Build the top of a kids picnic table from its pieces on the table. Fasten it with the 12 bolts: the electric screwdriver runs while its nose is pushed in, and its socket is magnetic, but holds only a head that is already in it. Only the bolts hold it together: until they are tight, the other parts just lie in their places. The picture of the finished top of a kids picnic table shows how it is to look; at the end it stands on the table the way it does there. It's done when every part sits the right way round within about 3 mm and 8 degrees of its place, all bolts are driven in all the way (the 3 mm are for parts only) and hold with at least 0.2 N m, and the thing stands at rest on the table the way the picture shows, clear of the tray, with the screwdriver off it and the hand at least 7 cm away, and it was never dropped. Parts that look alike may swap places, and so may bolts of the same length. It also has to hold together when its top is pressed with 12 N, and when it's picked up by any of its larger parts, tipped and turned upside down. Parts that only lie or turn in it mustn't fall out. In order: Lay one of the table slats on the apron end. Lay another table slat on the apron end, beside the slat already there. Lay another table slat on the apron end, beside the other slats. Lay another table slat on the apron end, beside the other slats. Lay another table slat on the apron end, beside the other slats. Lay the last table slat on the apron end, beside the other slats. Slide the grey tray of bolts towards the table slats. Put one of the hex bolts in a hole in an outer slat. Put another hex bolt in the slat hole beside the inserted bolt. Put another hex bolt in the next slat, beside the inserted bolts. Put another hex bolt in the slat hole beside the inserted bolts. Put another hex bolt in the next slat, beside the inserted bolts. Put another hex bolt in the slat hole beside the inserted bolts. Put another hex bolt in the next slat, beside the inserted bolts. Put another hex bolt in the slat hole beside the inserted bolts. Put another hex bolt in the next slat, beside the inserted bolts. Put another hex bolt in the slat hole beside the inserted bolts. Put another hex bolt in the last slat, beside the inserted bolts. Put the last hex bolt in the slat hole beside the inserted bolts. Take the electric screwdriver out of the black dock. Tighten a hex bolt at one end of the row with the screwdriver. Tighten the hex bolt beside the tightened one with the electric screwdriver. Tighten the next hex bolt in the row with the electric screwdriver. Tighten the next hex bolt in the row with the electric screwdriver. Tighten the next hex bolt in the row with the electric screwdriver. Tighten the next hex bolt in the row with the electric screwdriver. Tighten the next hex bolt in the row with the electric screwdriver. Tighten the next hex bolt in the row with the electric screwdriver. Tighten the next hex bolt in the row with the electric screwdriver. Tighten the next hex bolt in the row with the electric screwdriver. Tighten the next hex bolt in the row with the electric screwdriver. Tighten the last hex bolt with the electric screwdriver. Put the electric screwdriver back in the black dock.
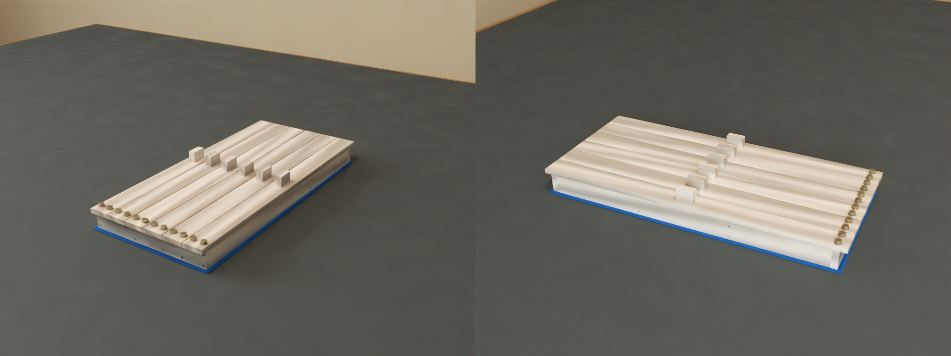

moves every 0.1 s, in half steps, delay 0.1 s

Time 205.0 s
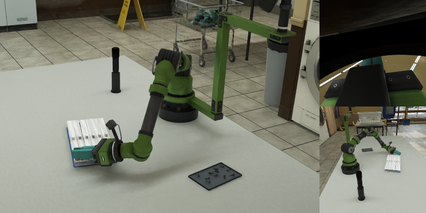C523 R432681569404520522478500402006e507613606

R500504500
R500504500
R501504498
R501504498
R502504501
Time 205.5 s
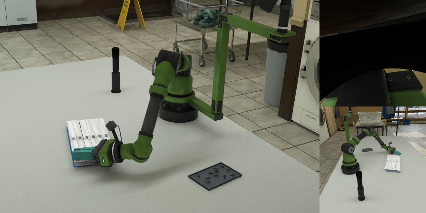C523 R432682569404520522478500402006e507614606

R500502500
hold
R500500500
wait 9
R500500500500500500514
R500500500500500500506
hold
hold
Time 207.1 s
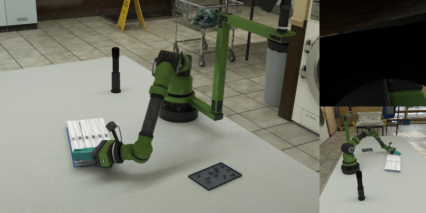C523 R432682569404520522478500402006e507614605

hold
hold
hold
hold
hold
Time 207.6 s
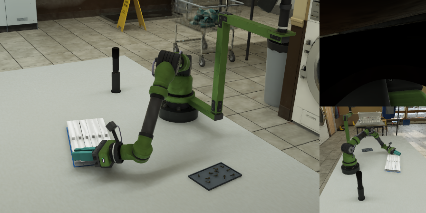C523 R432682569404520522478500402012e507614605

hold
hold
hold
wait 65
R503496499
R508492498
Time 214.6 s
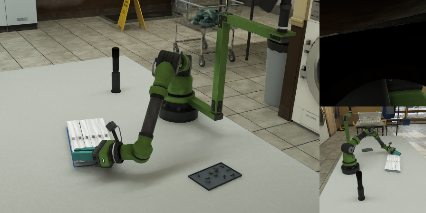C523 R432682569404520522478500402012e507614606

R518482497501500498500
R529470495500500496500
R545466493500500488500
R564468493503498481500
R583474493504496472500
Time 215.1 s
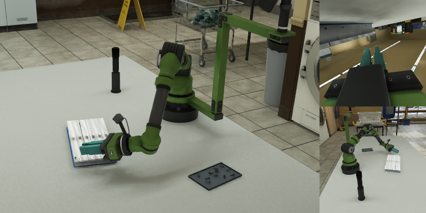C523 R443675568406528521479503402012e512604609

R597484493505496463500
R607492492504496457500
R612496491504494457500
R612498491504492457500
R614498492504490457500e497468527
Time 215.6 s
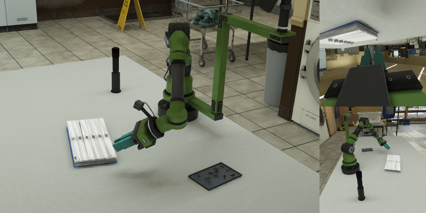C523 R472672566422560517489514402012e515590618

R614500492502490456500
R614504492499490457500
R614508492499488457500
R615510491499488457500
R615510491498488458500
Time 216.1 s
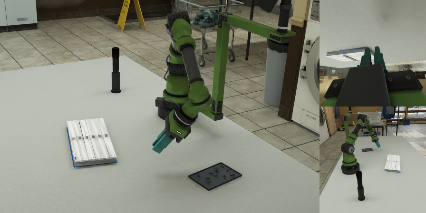C523 R501673564448585511505516401012e515585622

R614512492498486458500
R614514492496486457500
R614516492495486459500
R601518494495486463500
R581520495495490471500
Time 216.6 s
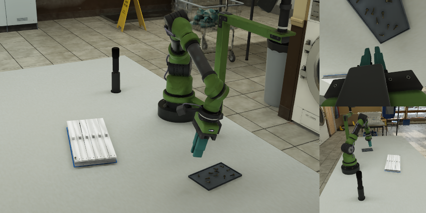C523 R535677562486599503524507403012e513585623

R555520495494494480500
R530516498498496489500
R513510499499498494500
hold
R499502502
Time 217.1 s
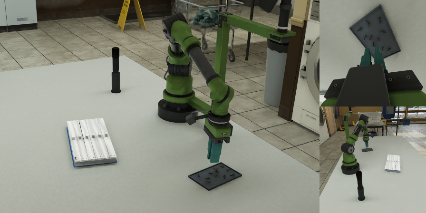C523 R544680562496600500528501404012e512587621

hold
hold
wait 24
R497508498
R492516495499504502500
R485528493498506503500
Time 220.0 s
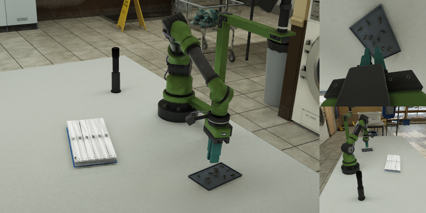C523 R543682561496600500527501404012e512587620

R483540494498506503500
R484540495498506503500
R489532495
R495522497499502502500
R498512499
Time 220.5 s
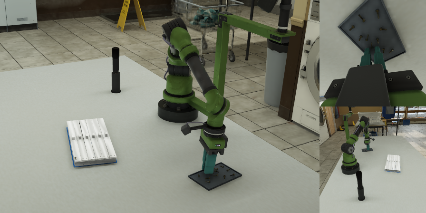C523 R540690560493600499523501403012e512591618

hold
hold
R500500500500500500488
hold
hold
hold
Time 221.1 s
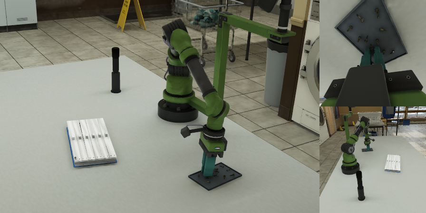C523 R539692560493600499522500403006e512592617

hold
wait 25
R498494499
R497486501
R487474501501502503500
R476466501502504508500
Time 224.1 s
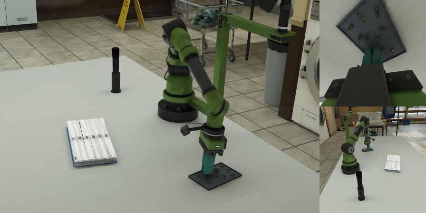C523 R539690560493600499522500402006e512591618

R452464500505508515500
R431466504507512523500
R411468505508514529500
R400474505509516534500
R394478503508516536500
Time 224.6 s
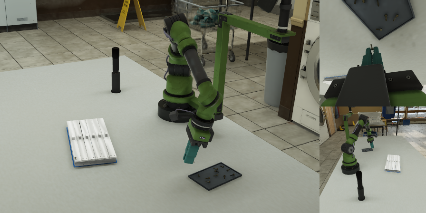C523 R518680561470595507509510401006e513587621

R391480504507516538500
R391480504506516539500
R392482505506516539500
R391486506504516538500
R392488505501514539500
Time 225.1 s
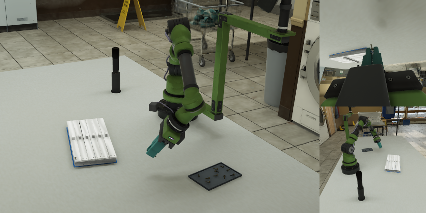C523 R487675562440578518489515402006e515590618

R392490505502512542500
R394490503502512542500e492534476
R394492503500512540500
R392496505499510539500
R395498504499508539500
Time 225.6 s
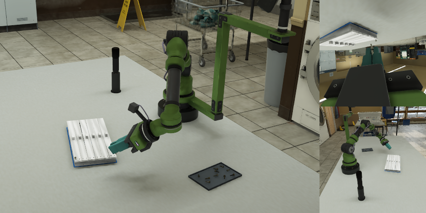C523 R460672562420553527474509404006e514598612

R398500504499508539500
R410506504498506537500
R423514505498504532500
R445520508499502523500
R469522508499502513500
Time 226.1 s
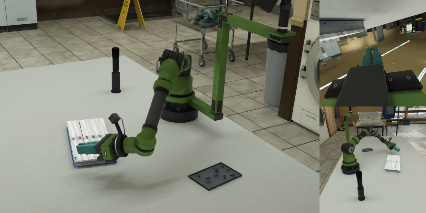C523 R435675564408523532467496406006e509616604

R487518506498500506500
R498514503
R501510503
hold
hold
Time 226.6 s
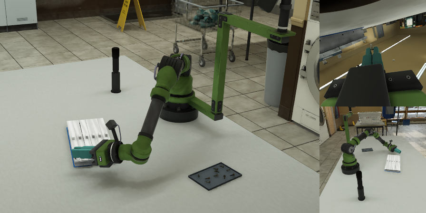C523 R433678565407520532467495406006e509619604

hold
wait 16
R502502504
R503502507
R503504507
R503504507
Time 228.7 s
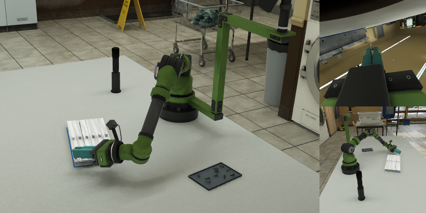C523 R433679566407520532467495406006e509618604

R504504509
R504502509
R503502507
R503502507
R504504509
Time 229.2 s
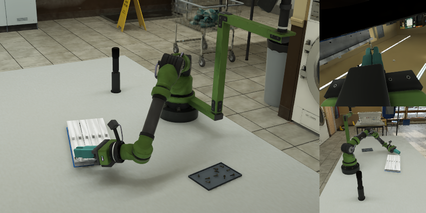C523 R434679568407520532467495406006e509617604

R504504509
R502504508
R503502507
R502502504
R500504500
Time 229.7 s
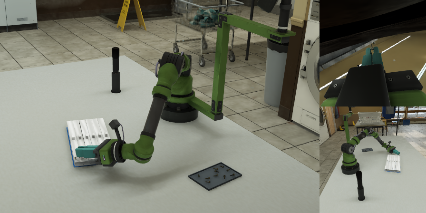C523 R435680570407520532467495406006e510615605

hold
R499502502
R500502500
R500504500
hold
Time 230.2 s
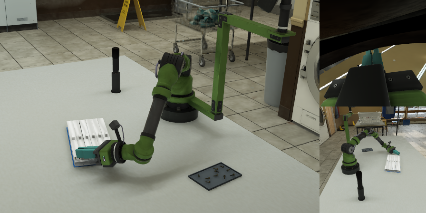C523 R435681570407520532467495406006e510616604

R500502500
R500502500
R500504500
R500504500
R500504500
R500504500
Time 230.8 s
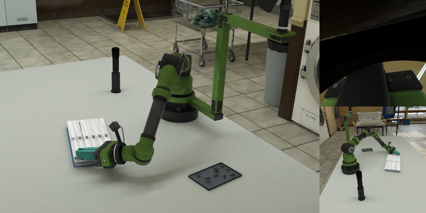C523 R435682570407520532467495406006e510617604

R500504500
hold
hold
hold
hold
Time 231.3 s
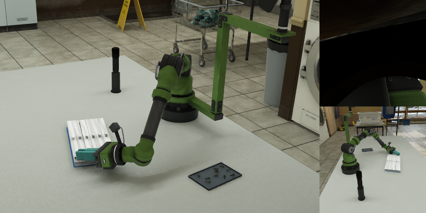C523 R435683570407520532467495406006e510617604

hold
hold
hold
hold
hold
hold
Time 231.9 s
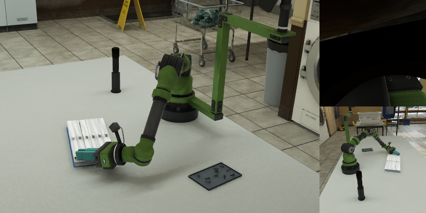C523 R435683570407520532467495406006e509617604

hold
hold
hold
R500500500500500500514
R500500500500500500506
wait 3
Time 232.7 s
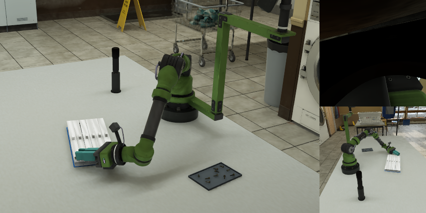C523 R435683570407520532467495406012e509617604

hold
hold
hold
hold
hold
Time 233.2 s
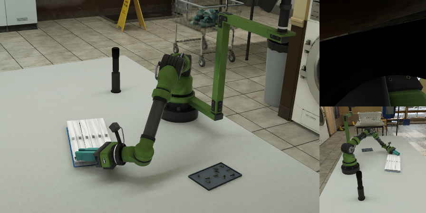C523 R435683570407520532467495406012e509617604

hold
hold
hold
hold
hold
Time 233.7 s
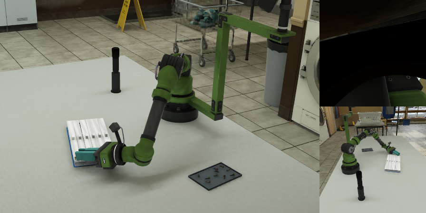C523 R435683570407520532467495406012e509617604

hold
hold
hold
hold
hold
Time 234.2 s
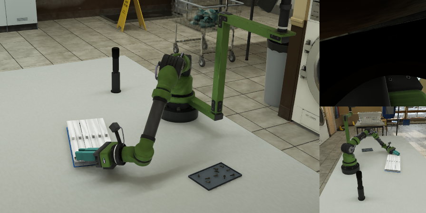C523 R435683570407520532467495406012e509617604

hold
hold
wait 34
R501498498
R504494498
R509488496
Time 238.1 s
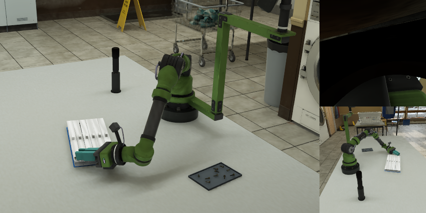C523 R435683570407520532467495406012e510617604

R519478496502500497500
R529470492507498493500
R543468492512494484500
R559470490517490473500
R572478491524486463500e508438529
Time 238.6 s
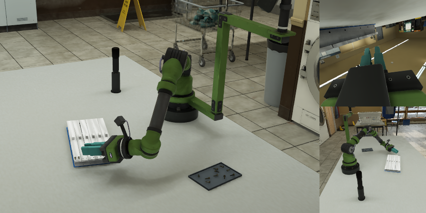C523 R443675568408527530470504405012e514607607

R582486491529480455500
R585492490531476451500
R587496489530472453500
R589498488530468453500
R590498489527466453500
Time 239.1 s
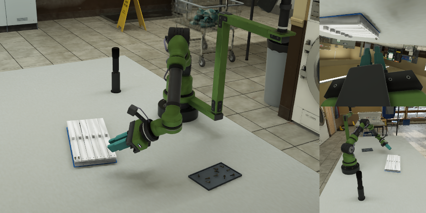C523 R464672566419554523497536407012e515594614

R589500491525462454500
R590502489522458455500
R590504489518456457500
R591506487517456459500
R590508489514454459500
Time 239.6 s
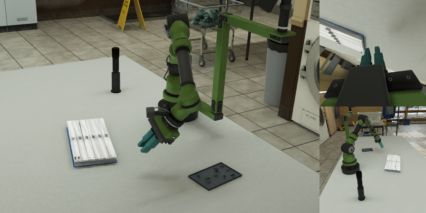C523 R492673563444582510554545429012e513585623

R590508489511450460500
R591510487508448462500
R591512487504448464500
R589514488501448465500
R583516489499452468500
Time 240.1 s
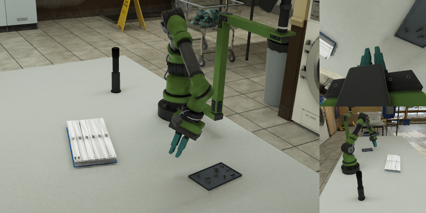C523 R515675560472596499590526464012e510583625

R568518491497460475500
R549518494495470482500
R531516496498482489500
R514512500499492494500
R503506499
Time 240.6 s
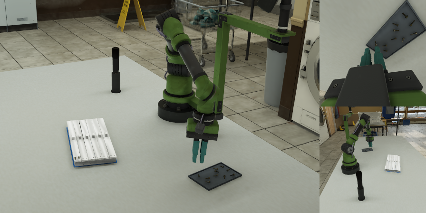C523 R532680558494599492600506498012e506585624

hold
hold
R500500500
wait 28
R499504497
R500512493
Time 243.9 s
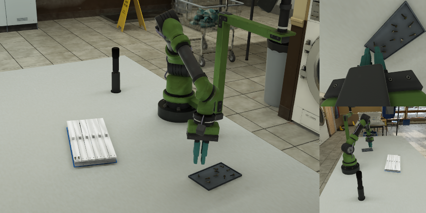C523 R532681558495599491600505498012e506585624

R501524487
R503536481
R503540481
R501534487
R499526490
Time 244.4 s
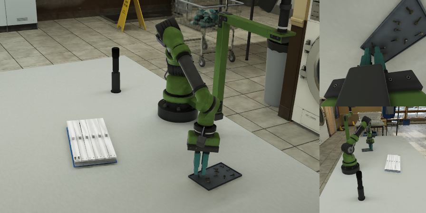C523 R533690553495599491600505498012e506592618

R499516494
R501508498
R500504500
hold
R500502500500500500488
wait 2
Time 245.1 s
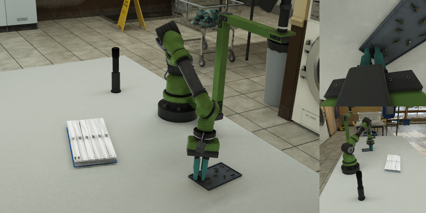C523 R533692553494599491600505498012e507593617

hold
hold
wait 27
R499500502
R499494502
R497484501
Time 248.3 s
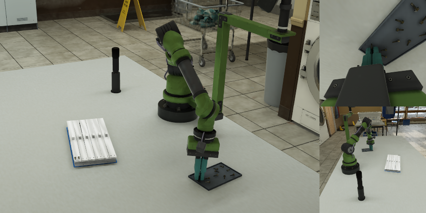C523 R532692553495599491600505498006e506593617

R485472502501508506500
R467462503502518511500
R442462508503530521500
R420464510502540530500
R403470511498548537500
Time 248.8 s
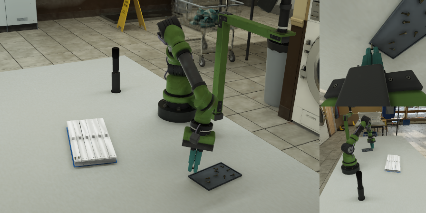C523 R525684554485599494598514485006e508589620

R395474511494552539500
R393476512492552542500
R393478512488552545500
R393482512483550546500
R393486512480546546500
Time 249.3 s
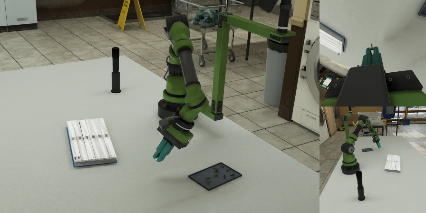C523 R493676557445584505563545437006e515588619

R394488510477542547500e504524479
R396490510473540549500e489532476
R395492511470538550500
R395494511468534551500
R396494510467528552500
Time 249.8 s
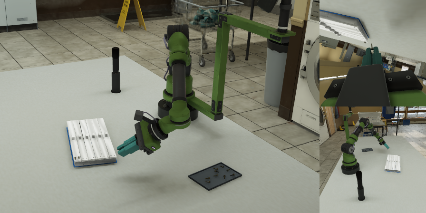C523 R467674560419557514515544411006e514595614

R401498510465524551500
R411504512467520548500
R423508513471514541500e483558475
R446516510478508531500
R466522512485506519500
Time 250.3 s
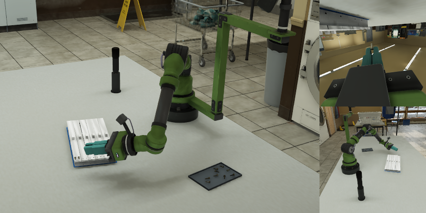C523 R439674563404519522480509403006e512612605

R486520507492502509500
R497516505
hold
R502504501
hold
